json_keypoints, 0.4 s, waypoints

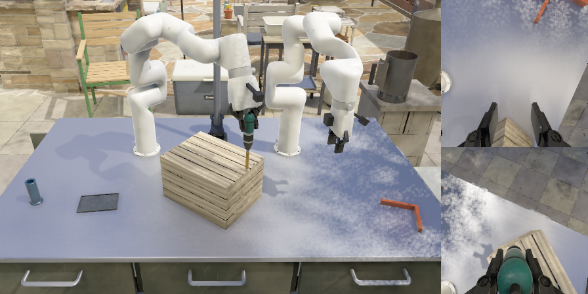R 486 104 378, 39 18 -90, 43 -90 1, 34. L 401 431 249, 0 0 -100, 98 17 0, 50. Camera 1581 5 976, -85 1 -53, 1 100 0
{"right": {"points": [439.6, 82.6, 486.6, 474.6, 128.2, 377.9, 497.7, 79.7, 378.3]}, "left": {"points": [401.1, 430.9, 369.0, 435.9, 436.8, 249.0, 366.5, 424.6, 249.0]}}

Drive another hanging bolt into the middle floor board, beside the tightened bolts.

{"right": {"points": [438.4, 82.4, 483.5, 480.8, 113.0, 375.0, 489.5, 94.9, 375.1]}, "left": {"points": [401.1, 430.8, 369.1, 435.9, 436.8, 249.1, 366.6, 424.6, 249.0]}}
